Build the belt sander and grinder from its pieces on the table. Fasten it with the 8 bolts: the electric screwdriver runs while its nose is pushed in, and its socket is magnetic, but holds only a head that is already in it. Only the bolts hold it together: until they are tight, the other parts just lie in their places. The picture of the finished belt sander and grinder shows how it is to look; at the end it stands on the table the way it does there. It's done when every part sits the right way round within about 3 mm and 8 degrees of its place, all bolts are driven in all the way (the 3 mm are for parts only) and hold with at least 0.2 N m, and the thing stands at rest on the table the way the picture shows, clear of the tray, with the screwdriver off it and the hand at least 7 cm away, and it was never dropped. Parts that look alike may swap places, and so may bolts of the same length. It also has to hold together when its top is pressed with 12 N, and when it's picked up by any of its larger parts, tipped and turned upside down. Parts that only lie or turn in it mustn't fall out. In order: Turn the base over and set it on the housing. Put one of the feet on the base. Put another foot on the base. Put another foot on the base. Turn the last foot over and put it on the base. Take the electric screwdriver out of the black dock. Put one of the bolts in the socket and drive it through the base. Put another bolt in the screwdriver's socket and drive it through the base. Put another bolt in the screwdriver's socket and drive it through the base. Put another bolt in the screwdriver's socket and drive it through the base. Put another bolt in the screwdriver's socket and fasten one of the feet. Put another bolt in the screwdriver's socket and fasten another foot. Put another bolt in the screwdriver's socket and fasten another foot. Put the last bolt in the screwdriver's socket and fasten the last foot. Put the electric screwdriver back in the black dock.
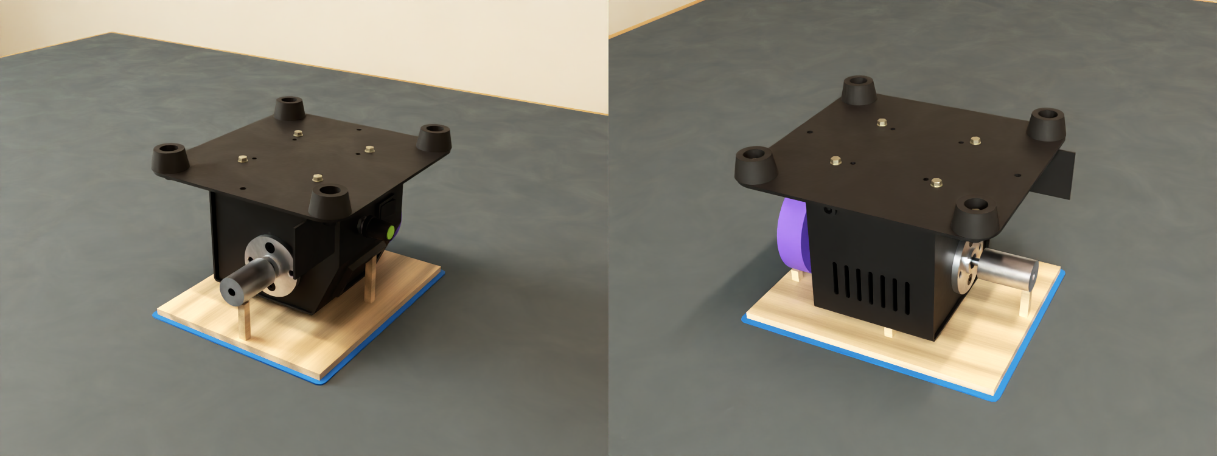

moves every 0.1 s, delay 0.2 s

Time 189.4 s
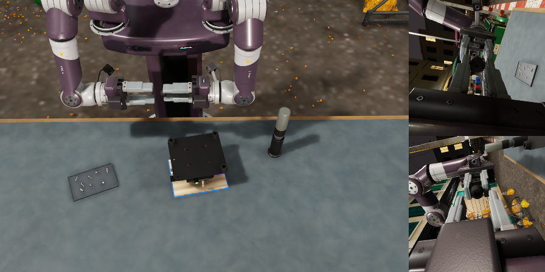C553 R464704449600500500500600499040e411641475 L471704449400500499500600500025e528636460

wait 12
R500499501500500500496
R505499501
R511500501
R513500502
R511499502
R508498502
R507499502
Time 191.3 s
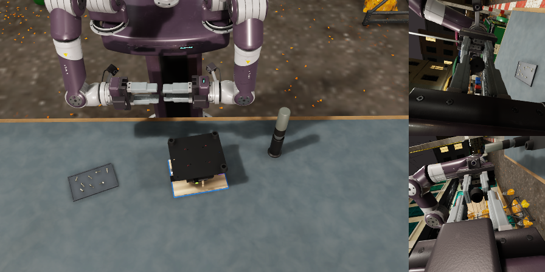C553 R468704449600500501500600499036e413641474 L471704449400500499500600500025e528636460

R505500502
R502499501
hold
hold
R500500501500500500484
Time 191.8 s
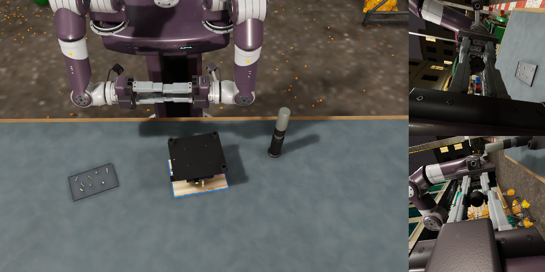C553 R471704450600500500500600499036e415640474 L472704449400500499500600500025e528636460

hold
R500499501
hold
R500499501500500500497
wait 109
L500499501500500500515
hold
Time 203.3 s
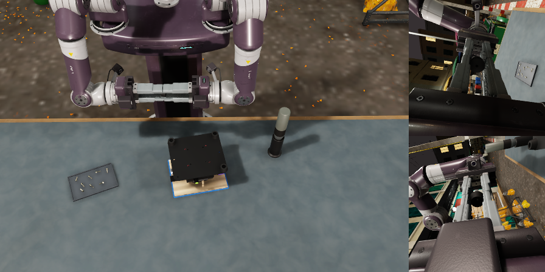C553 R471704449600500500500600500022e415640474 L472704449400500499500600500025e528636460

hold
hold
R498499499499501501500 L503499500
R495499493496503502500 L512499498500499499500
R496500482492506504500 L519499490499494498500
R505501467487510508500 L520499472499486495500
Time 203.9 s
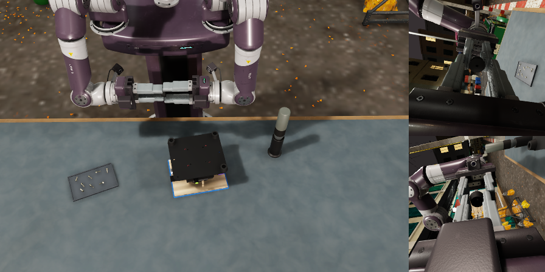C553 R471704449600500500500600499022e415640474 L472704449400500499500600500040e529636460

R514503456483513511500 L520499457500479493500
R518503451482515513500 L522500452500476492500
R515502457484514512500 L521500459500479493500
R507500477491508508500e508492496 L512499479501488496500
Re502491489 L503499495e500497501
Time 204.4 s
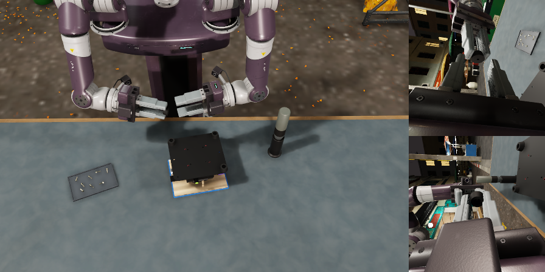C553 R475705430597513480482595476022e419637475 L483704432404510472510600501040e535632464

Re500492485 L499500500
Re500494486 Le499501502
Re500494485
R500501499499501500500e501496487 L501499499500499499520e499500503
R503501481493506507500 L512499483500491496500
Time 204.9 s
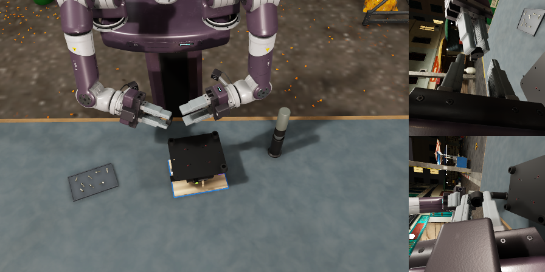C553 R477705424594518472474592470022e422633470 L486704427408513462513599503040e535630464

R505506461487512514500 L524500466502481494500
R504505451485514519500 L533499461503477493500
R502507449485515522500 L538500462503476492500
R498507450487516524500 L541500464504475492500
R494509453489516525500 L543499468505475493500
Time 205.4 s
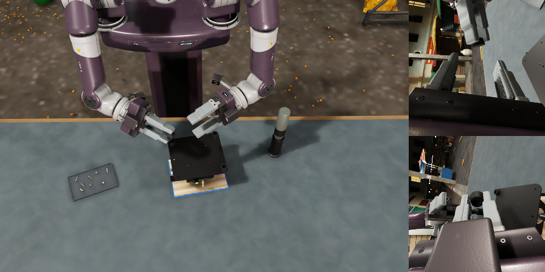C553 R479708409585528456454580462022e426630467 L495704415420521444518598510060e536627467

R490510457491515526500 L546499473506475493500
R487511460494515528500 L549498477506475493500
R485511466497514529500 L551498482507474494500
R486512474501511529500e518508499 L552498487507474495500
R494513490507503527500 L553498494508474495500
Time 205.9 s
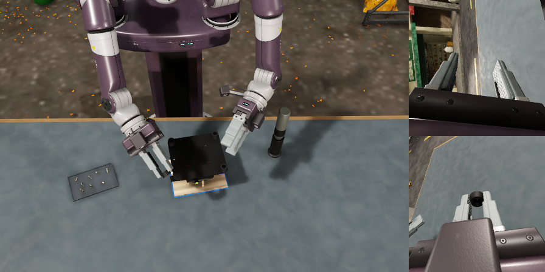C553 R476714384551550430415541467022e435631467 L520705398455536418522593528060e537621471

R504512505513495524500 L552498499509474496500
R507510514516493518500 L545498503508477497500
R507510517516493513500 L538498506507480498500
R508510519517493510500 L536498507506481499500
R509511524520494509500 L540498512509479499500
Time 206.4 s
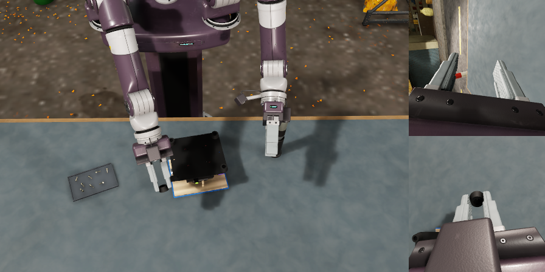C553 R475721380522576439405503470022e444633466 L547705395497550413511586550060e536615476

R510514530524495510500 L545499520513476500500
R511516530524496510500 L533501530518480503500e497490515
R511515525521496509500 L515503536524488506500
R508512516514497506500 L500501532522494508500
R503508507506499502500 L496499525517497507500
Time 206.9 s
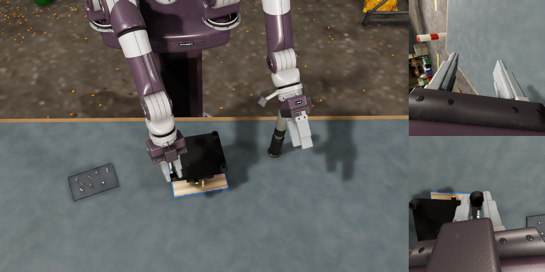C553 R481729393511596475409500460022e450637462 L568705403526567431488574567060e536611482

R500507503502500501500 L497501522514498505500
R501506503502500501500 L497501521513499504500
R501507503 L495500524514499506500
R501509501 L491500534519499509500
R500511501500500500500 L487501542523499511500
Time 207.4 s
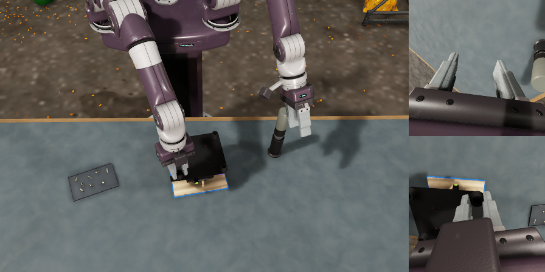C553 R483734398505599490410500457022e454645460 L567706417521588457476547585060e535606486

R499506501 L486500541522499510500
L487500535519499509500
L490500527515499507500
R499499501 L493500519511499505500
L495499510
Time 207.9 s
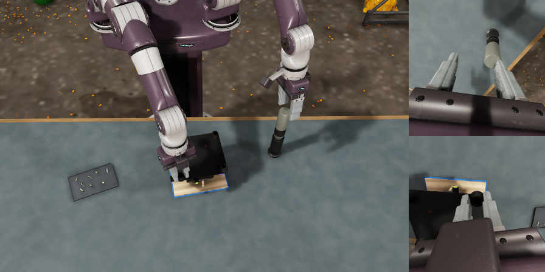C553 R484738398505599490410500457022e454648459 L561707436505599491469510595060e535604489

L498499504502500501500
hold
hold
hold
hold
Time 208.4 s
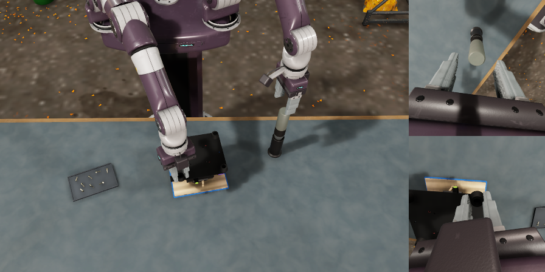C553 R484738398505599490410500457022e454648459 L560707440500600501468499595060e536605488

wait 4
R499500501
L498500501e502496495
Le503493493
Le504492492
Le504493492
Le504491492
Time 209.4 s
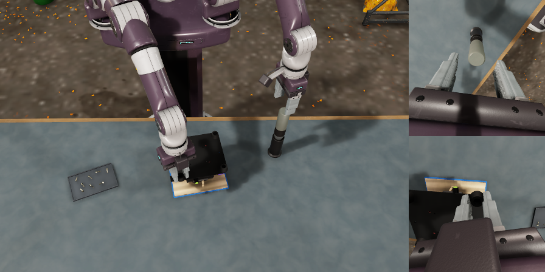C553 R484739398505599490410500457022e454647458 L560707440500600501468499595060e536603486

Le505491491
Le505491490
Le505491489
Le506491489
Le506491489
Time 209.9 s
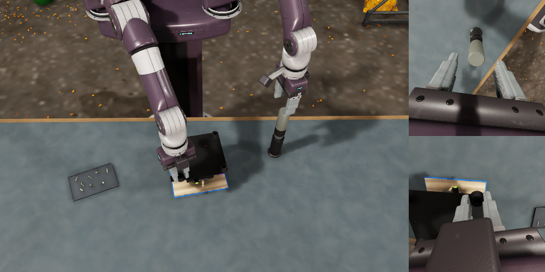C553 R484739398505599491410500457022e455645457 L560707440500600501468499595060e539598482

Le505491489
Le505492490
Le505493491
Le504494492
L500498501e504495493
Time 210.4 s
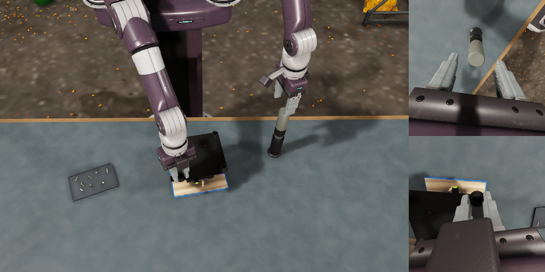C553 R484739398505599491410500457022e456643456 L560708440500600501468499595060e541593476

hold
R499498501 L499498501e503496494
hold
L499498501
R499499502
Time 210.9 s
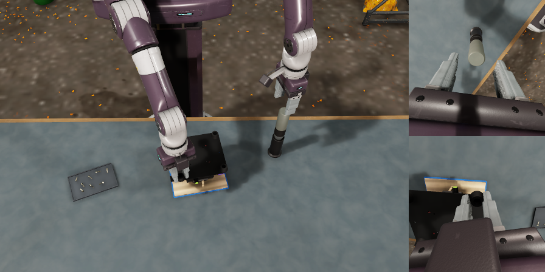C553 R484738398505599490410500457022e456643456 L560707440500600501468499595060e543591473

L499497501
hold
hold
hold
hold
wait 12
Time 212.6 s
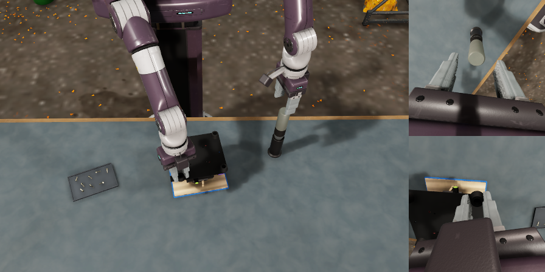C553 R484738398505599490410500457022e456642456 L560707440500600501468499595060e543590472

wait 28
R498500503
R496501504
R496501505
R496501505
R497500505
R496501505
R496501505
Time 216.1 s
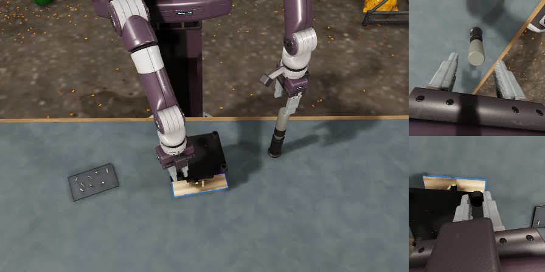C553 R483739400505599490410500457022e455641456 L560707440500600501468499595060e543590473

R496501505
R497501504
R498502503
R499502502
hold
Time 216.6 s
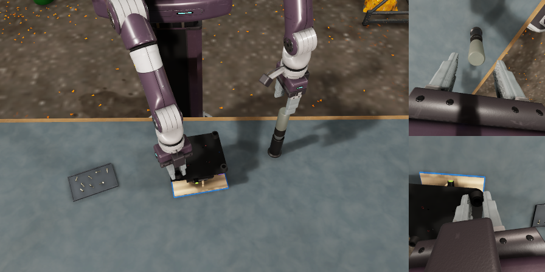C553 R481740402505599490410500457022e455639456 L560707440500600501468499595060e543590472

R499500501
R499500501
R499500501
R499500501
hold
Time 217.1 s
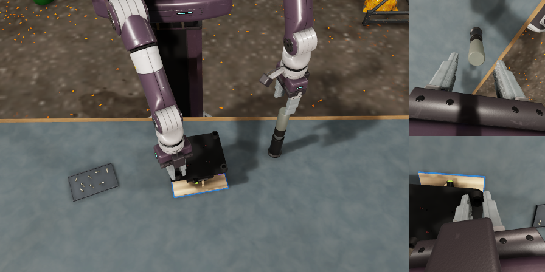C553 R481742402505599490410500457022e455640456 L560707440500600501468499595060e543590473

R499500501
R499500501
R499500501
R499501501
R499501502
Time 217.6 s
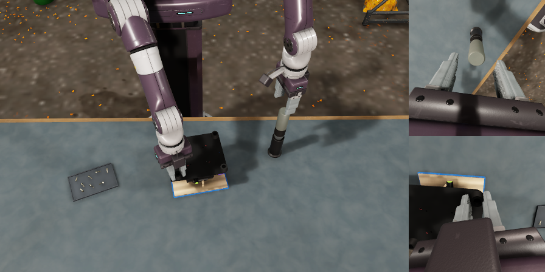C553 R481742402505599490410500457022e455641456 L560707440500600501468499595060e543590473

R499498502
hold
hold
R499499501
hold
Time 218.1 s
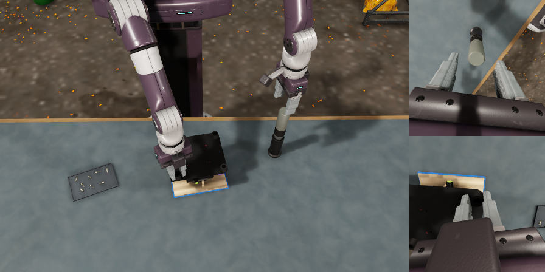C553 R481742402505599490410500457022e455641456 L560707440500600501468499595060e543590472

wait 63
R499499501500500500514 L500503502500500500492
L504513503
L505523503
R499499501 L503530503
L501532503
L500530502
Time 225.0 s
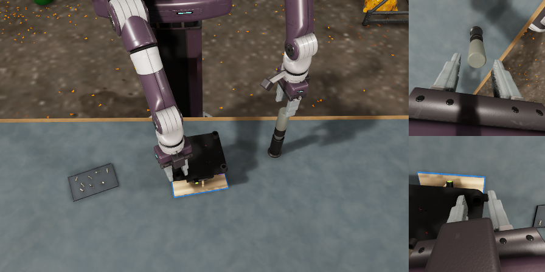C553 R481742402505599490410500457036e455641456 L561713441500600501468499595052e546594470

R498494502 L499527502
R497484502 L499525502
R490475503501504499500 L499522501
R476471506504511498500 L500517502
R464473508505516498500 L499510502
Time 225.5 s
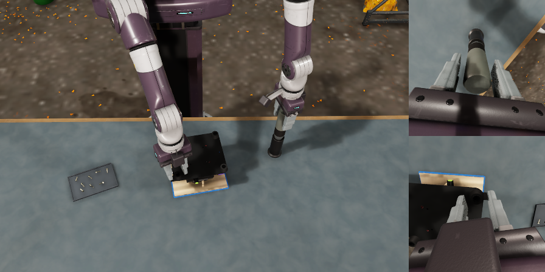C553 R481739402505599490410500457036e455638456 L562730442500600501468499595052e549608465

R458480508506518499500 L499504501
R454488509506518499540 L499500500499500499460
R452495509506519499540 L499499500500500500460
R450498509506519499540 L499498501500500500460
R449499511507518500500 L499499502500500500490
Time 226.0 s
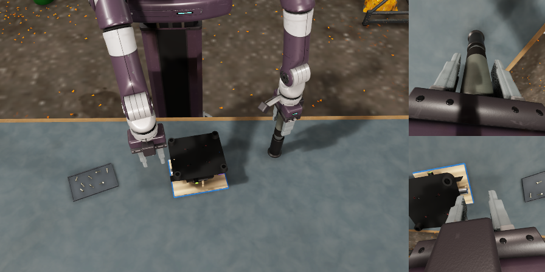C553 R463728405506600497402506483054e444622455 L562735442500600501468499595050e550613463

R449499511506518500500 L499499502500500500490
R450500511506519501500 L499499502500500500490
R452502510506519501500 L499495502
R453507509506518501500 L499488502
R457511508506517501500 L499478501
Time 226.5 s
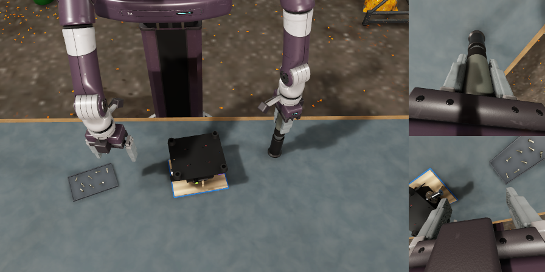C553 R436727410508600505402507519094e427618453 L562735442500600500468500595036e550612463

R464515506505514502500 L499469500
R472515505504511502500 L499462501
R481511505503508501500 L498456501
R488506505501505501500 L494452500500500502500
R494502503500502501500 L485451500499500505500
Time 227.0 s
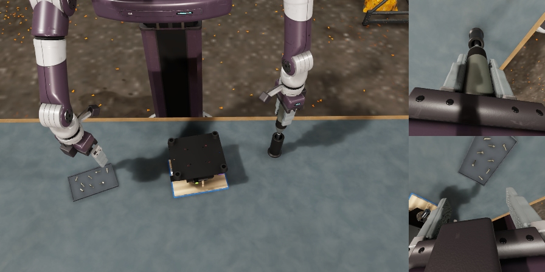C553 R415734413509599513412502547094e414625451 L562723442500600500468500595036e548602467

L474456502497500508500
L462465503496500512500
L454475503496500515500
R500500500 L449486503495500516500
L446495503495500516500
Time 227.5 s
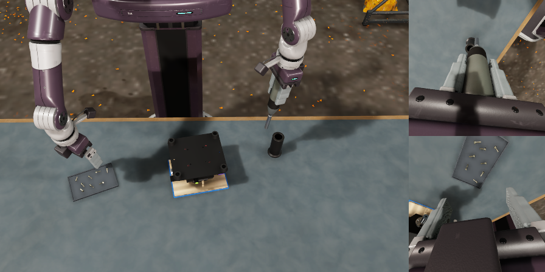C553 R412736414508599514414500551094e413627451 L551700442489599497468500595036e541584477

L445499503495500516500
L446499504495500516500
L448497504494500516500
L450498504494500516500
L454504504495500515500
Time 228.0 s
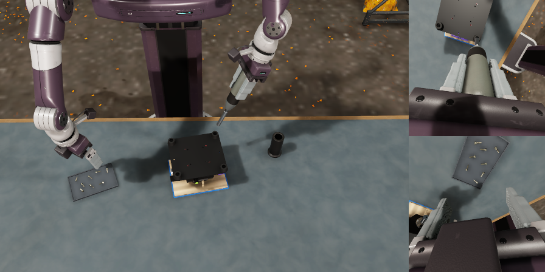C553 R412736413508599514414500551094e413627451 L522698443461591488468499595036e534582479

L460510503496500513500
R500499501 L468515503496500512500
L475516503496500510500
L481515503497500508500
L486512503498500506500
